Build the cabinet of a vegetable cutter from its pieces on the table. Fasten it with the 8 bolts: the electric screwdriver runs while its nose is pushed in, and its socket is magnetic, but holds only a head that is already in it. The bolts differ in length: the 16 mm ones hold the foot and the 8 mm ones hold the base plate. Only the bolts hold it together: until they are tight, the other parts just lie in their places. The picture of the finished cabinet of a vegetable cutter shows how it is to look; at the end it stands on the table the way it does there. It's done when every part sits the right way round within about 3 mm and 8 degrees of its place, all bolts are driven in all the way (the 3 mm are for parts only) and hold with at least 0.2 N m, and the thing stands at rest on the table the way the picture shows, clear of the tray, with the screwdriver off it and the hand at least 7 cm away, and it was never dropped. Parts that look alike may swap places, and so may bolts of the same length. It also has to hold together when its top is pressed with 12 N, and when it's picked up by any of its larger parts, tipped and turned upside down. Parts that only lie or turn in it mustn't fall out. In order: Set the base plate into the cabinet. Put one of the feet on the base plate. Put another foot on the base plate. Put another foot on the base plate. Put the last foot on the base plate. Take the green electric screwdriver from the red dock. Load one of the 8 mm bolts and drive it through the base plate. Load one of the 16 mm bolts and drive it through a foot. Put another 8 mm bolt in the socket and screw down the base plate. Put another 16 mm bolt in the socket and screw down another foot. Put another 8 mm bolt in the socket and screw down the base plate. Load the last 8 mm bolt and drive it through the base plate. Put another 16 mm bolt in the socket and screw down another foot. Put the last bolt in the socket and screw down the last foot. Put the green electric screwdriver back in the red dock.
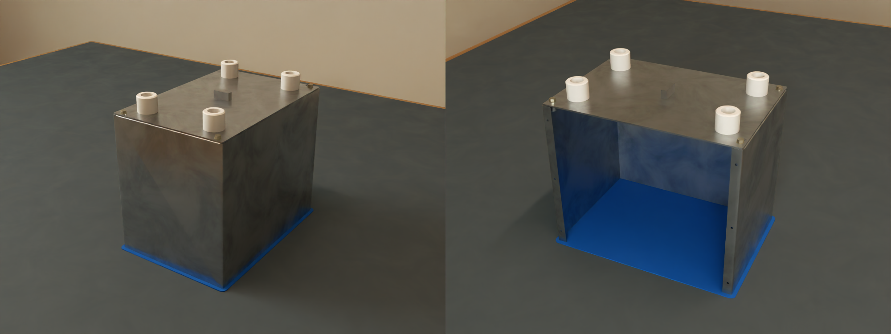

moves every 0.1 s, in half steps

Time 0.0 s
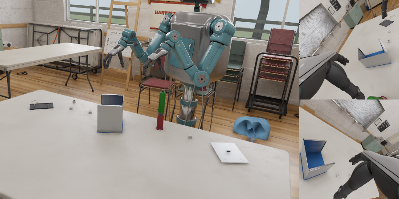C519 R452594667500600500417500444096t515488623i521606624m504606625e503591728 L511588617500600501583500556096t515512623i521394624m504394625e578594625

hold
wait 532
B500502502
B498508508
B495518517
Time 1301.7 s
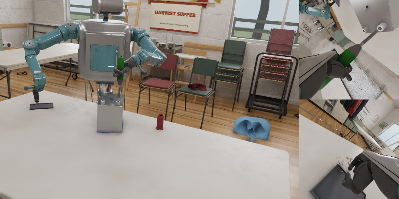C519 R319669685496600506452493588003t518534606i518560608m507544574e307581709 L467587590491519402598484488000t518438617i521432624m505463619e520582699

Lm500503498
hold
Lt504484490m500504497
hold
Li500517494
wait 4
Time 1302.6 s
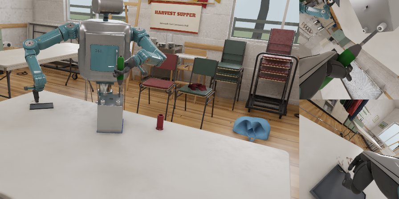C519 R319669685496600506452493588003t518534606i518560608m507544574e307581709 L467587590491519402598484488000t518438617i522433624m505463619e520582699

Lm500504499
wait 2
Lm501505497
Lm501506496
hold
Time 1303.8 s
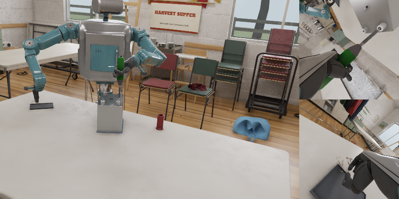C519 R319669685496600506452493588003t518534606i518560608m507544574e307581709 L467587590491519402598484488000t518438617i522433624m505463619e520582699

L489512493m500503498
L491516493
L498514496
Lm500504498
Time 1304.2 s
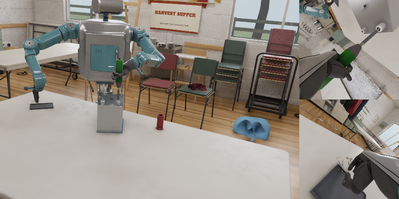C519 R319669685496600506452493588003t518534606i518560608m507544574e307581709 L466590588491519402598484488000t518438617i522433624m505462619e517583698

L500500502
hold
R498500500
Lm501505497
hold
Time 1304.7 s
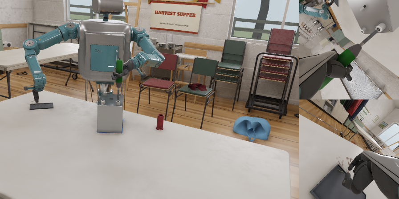C519 R319669684496600506452493588003t518534606i518560608m507544574e307581709 L466590589491519402598484488000t518438617i522433624m505462619e517584698

Lt505483490
Lm500503499
hold
Lt505483489
Lm501505497
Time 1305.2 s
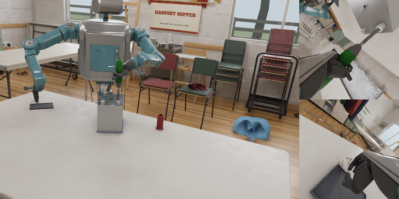C519 R319669684496600506452493588003t518534606i518560608m507544574e307581709 L466590589491519402598484488000t519438617i522432624m505462620e517584698

hold
hold
Lm500504498
hold
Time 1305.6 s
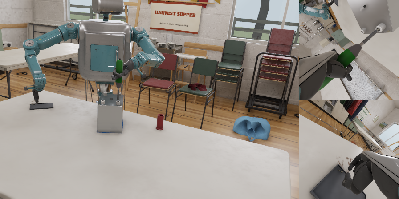C519 R319669685496600506452493588003t518534606i518560608m507544574e307581709 L466590589491519402598484488000t519437617i522432624m505462620e517584698

Lm500504497
Lt504484490m501505496
Lm501506496
Lm500504498
Lm500503499
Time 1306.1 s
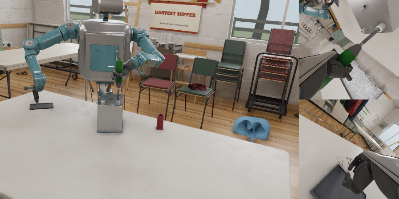C519 R319669684496600506452493588003t518534606i518560608m507544574e307581709 L466590589491519402598484488000t519437617i522432624m505463619e517584698

hold
Lm501505497
hold
hold
Lm500504498
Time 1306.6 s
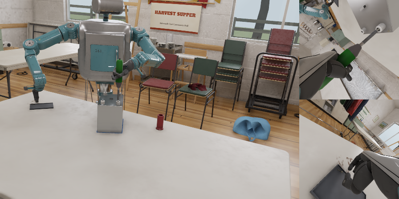C519 R319669684496600506452493588003t518534606i518560608m507544574e307581709 L466590589491519402598484488000t519437617i522432624m505462620e517584698

Lm500503498
L500500500m500504498
L502502500m501505497
hold
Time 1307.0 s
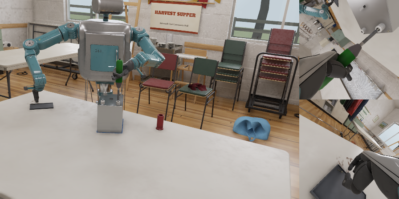C519 R319669684496600506452493588003t518534606i518560608m507544574e307581709 L466590588491519402598484488000t519437617i522432624m505462620e517584698

L500498500502502500500
Lm500504498
hold
hold
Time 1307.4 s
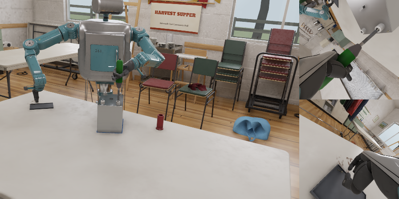C519 R319669684496600506452493588003t518534606i518560608m507544574e307581709 L466590588490519402598484487000t519437617i522432624m505462620e517584698

L500500502m501505497
hold
hold
Lm500504498
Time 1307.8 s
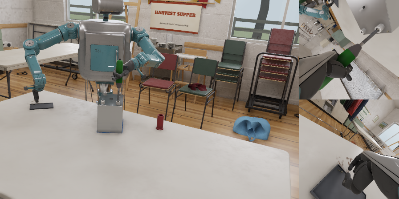C519 R319669684496600506452493588003t518534606i518560608m507544574e307581709 L466591589490519402598484487000t519437617i522432624m505462620e517584698

hold
L498500500m500504497
Lm501505496
hold
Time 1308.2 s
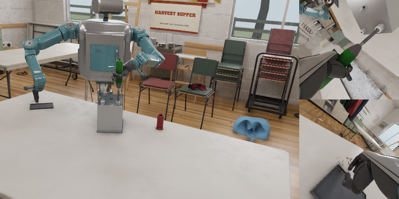C519 R319669684496600506452493588003t518534606i518560608m507544574e307581709 L466591588490519402598484487000t519437617i522432624m505462619e517584698

L500498500m500504498
L502498500m500503499
L502500500
L502500502m501505497
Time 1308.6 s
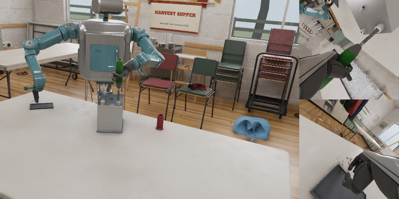C519 R319669684496600506452493588003t518534606i518560608m507544574e307581709 L466591588490519402598484487000t519437617i522432624m505462620e517584698

L500498504
L498498502
Lm500504498
Lm500503498
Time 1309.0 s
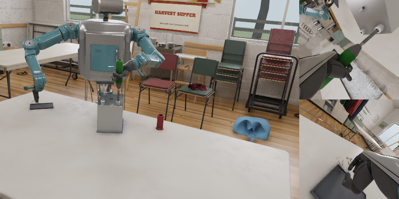C519 R319669685496600506452493588003t518534606i518560608m507544574e307581709 L466591589490519402598484487000t519437617i522432624m505462619e517584699

L500498498
Lm500505497
L500498500
hold
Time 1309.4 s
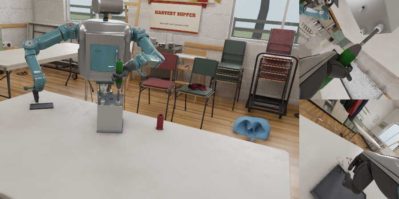C519 R319669684496600506452493588003t518534606i518560608m507544574e307581709 L466591588490519402598484487000t519437617i522432624m505462619e517584698

hold
hold
hold
Le458544505
hold
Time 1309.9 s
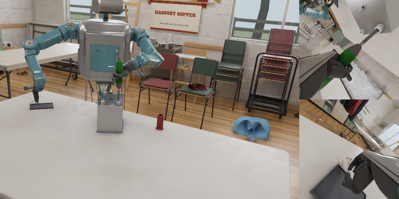C519 R319669684496600506452493588003t518534606i518560608m507544574e307581709 L466591588490519402598484487000t519437617i522432624m505462620e514588699

hold
L502496500
hold
hold
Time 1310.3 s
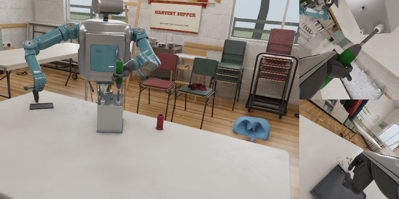C519 R319669684496600506452493588003t518534606i518560608m507544574e307581709 L466591588490519402598484487000t519437617i522432624m505462619e511590699

hold
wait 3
L500502500
L500504500
hold
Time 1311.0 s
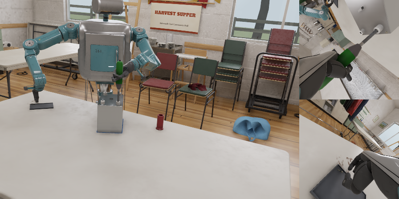C519 R319669685496600506452493588003t518534606i518560608m507544574e307581709 L466592588490519402598484487000t519437617i522432624m505462619e511590699

L500500500
L500500500
hold
L500500502
hold
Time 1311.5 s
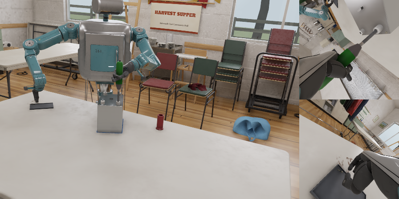C519 R319669684496600506452493588003t518534606i518560608m507544574e307581709 L466592588490519402598484487000t519437617i522432624m505462619e511590699

hold
L498498500
hold
L500500498
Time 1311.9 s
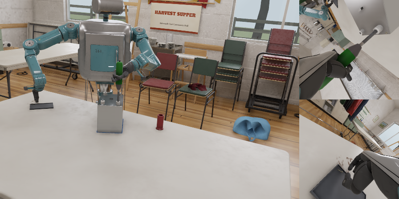C519 R319669684496600506452493588003t518534606i518560608m507544574e307581709 L466593588490519402598484487000t519437617i522432624m505462619e511590699

L502498500
L502498502
hold
L500500502
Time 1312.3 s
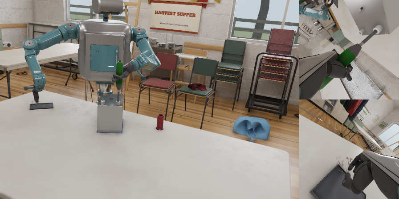C519 R319669685496600506452493588003t518534606i518560608m507544574e307581709 L466593588490519402598484487000t519437617i522432624m505462619e511590699

Lm500504498
L500500500t504483489
hold
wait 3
Le482512502
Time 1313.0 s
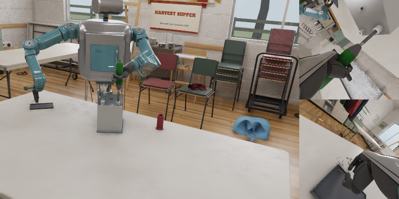C519 R319669685496600506452493588003t518534606i518560608m507544574e307581709 L466593588490519402598484487000t519437617i522432624m505462620e511590699

hold
hold
L500504500t504484490
L500506500
L500508500
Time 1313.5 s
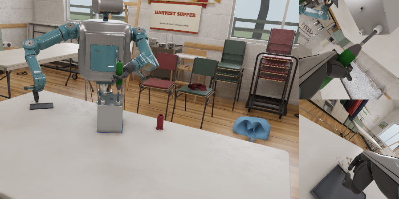C519 R319668685496600506452493588003t518534606i518560608m507544574e307581709 L466593588490519402598485487000t519437617i522432624m505462620e509592699

L500510500
hold
L500508502
L500510502
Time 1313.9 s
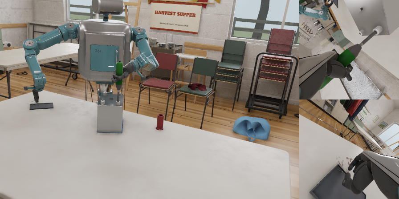C519 R319669685496600506452493588003t518534606i518560608m507544574e307581709 L466594588490520402598485487000t518437617i522432624m505462620e509592699

hold
Lm501505497
Li498517494
L500510500
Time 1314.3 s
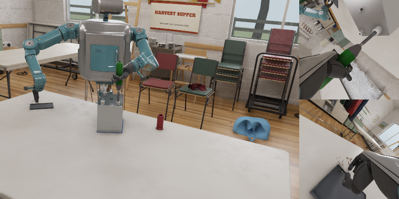C519 R319669685496600506452493588003t518534606i518560608m507544574e307581709 L466594588490520402598485487000t518437617i521432624m505462620e509592699

Lm500504498
hold
hold
Lm501505497
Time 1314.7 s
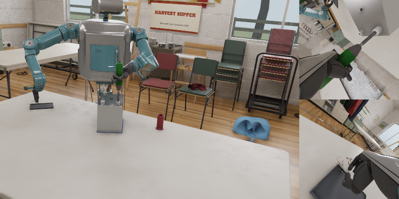C519 R319669685496600506452493588003t518534606i518560608m507544574e307581709 L466594588490520402598485487000t518437617i521432624m505462620e508592699

hold
L500510500
Lm500504497
Lm500504498
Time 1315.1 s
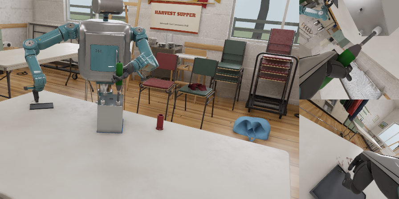C519 R319669685496600506452493588003t518534606i518560608m507544574e307581709 L466594588490520403598485487000t518437617i521432624m505462619e508592699

hold
hold
Lm501505496
L500510500
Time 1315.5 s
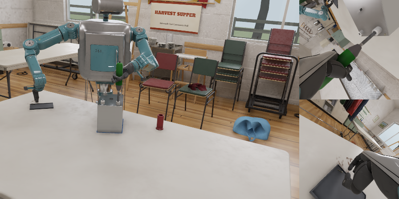C519 R319669685496600506452493588003t518534606i518560608m507544574e307581709 L466594588490520403598485487000t518437617i521432624m505462620e508592699

Lm501505497
Lm500503499
hold
hold
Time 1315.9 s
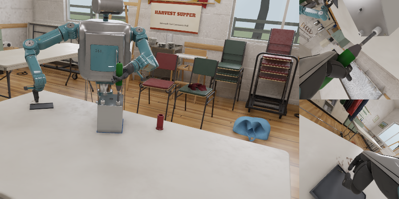C519 R319669685496600506452493588003t518534606i518560608m507544574e307581709 L466595588490520403598485487000t518437617i521432624m505462620e508592699

Lm500505497
hold
hold
hold
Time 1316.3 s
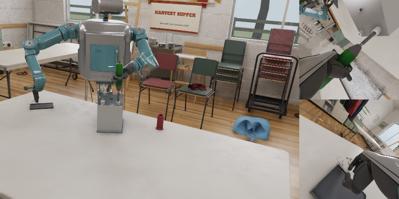C519 R319669685496600506452493588003t518534606i518560608m507544574e307581709 L466595588490520403598485487000t518437617i521432624m505462620e508592699

L500510500
hold
hold
hold
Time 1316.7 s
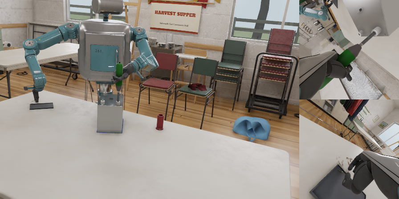C519 R319668685496600506452493588003t518534606i518560608m507544574e307581709 L466595588490520403598485487000t518437617i521432624m505462620e508593699

hold
hold
hold
hold
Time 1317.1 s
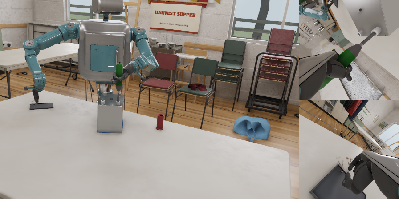C519 R319669685496600506452493588003t518534606i518560608m507544574e307581709 L466595588490520403598485487000t518437617i521432624m505462620e508593699

L502508502
hold
hold
L500508500
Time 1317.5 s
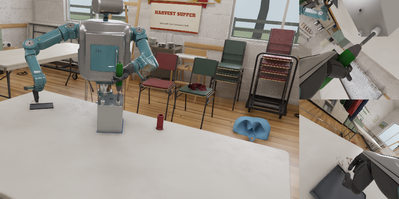C519 R319668685496600506452493588003t518534606i518560608m507544574e307581709 L466595588490520402598485487000t518437617i521432624m505462620e508593699

hold
L500508500
L500510500
hold
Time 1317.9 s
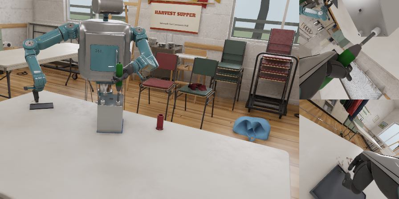C519 R319668685496600506452493588003t518534606i518560608m507544574e307581709 L466595588490520402598485487000t518437617i521432624m505462620e508593699

hold
hold
hold
hold
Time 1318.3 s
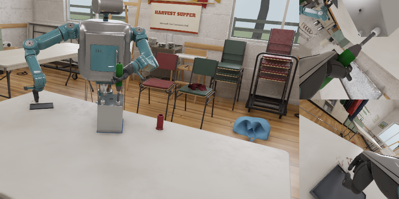C519 R319668685496600506452493588003t518534606i518560608m507544574e307581709 L466595588490520403598485487000t518438617i521432624m505462620e508593699

hold
Le480518504
hold
L500508500
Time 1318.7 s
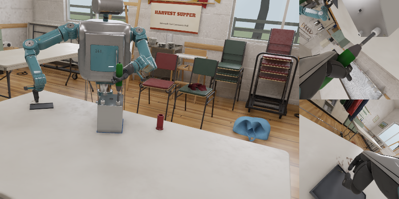C519 R319669685496600506452493588003t518534606i518560608m507544574e307581709 L466595588490520403598485487000t518438617i521432624m505462620e506595699

hold
L502506500
L500492500
L500476500
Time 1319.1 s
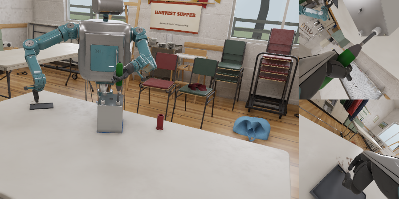C519 R319669685496600506452493588003t518534606i518560608m507544574e307581709 L466595588490520403598484487000t518438617i521432624m505462620e506594699

L500464500
L500452500
L500468502
hold
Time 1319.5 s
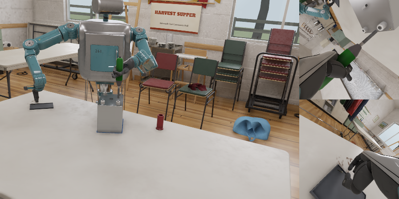C519 R319668685496600506452493588003t518534606i518560608m507544574e307581709 L466588588490519402598484487000t518438617i521432624m505462620e507592698

L500498500
hold
hold
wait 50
R496504500500496500500
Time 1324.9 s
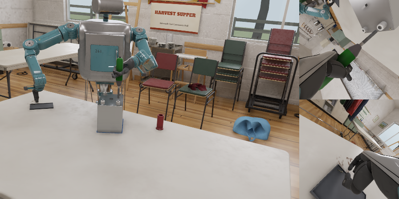C519 R319669684496600506452493588003t518534606i518560608m507544574e307581709 L466588588490519402598484487000t518438617i521432624m505462620e507592698

R486514498500486500500e504496496
R477522494500478500500
R481524494500482500500
R490520499500490500500
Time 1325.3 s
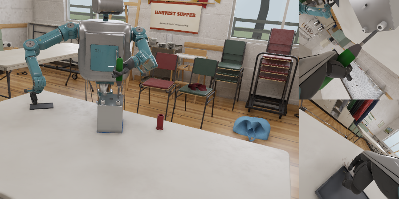C519 R315673684496600506442493581003t518534606i518560608m507544574e308581708 L466588588490519402598484487000t518438617i521432624m505462620e507592698

hold
R498502500
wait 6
R500502500
R500504500
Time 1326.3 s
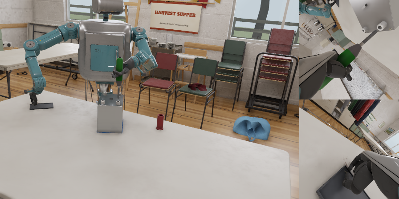C519 R314674683495600506441493581003t518534606i518560608m507544574e308582708 L466588588490519402598484487000t518438617i521432624m505462620e507592698

R500508502 Li500517495
R500500500
hold
Lt503483490
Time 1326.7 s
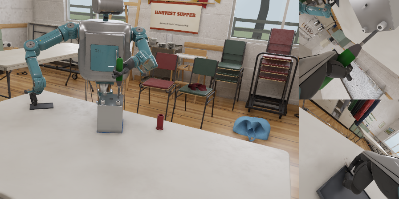C519 R314674683495600506441493581003t518534606i518560608m507544574e309582708 L466588588490519402598484487000t519438617i523432624m505462620e507592698

Li498516495
Lt503483489
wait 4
R500500502t500505500i500495500
hold
Ri501495500
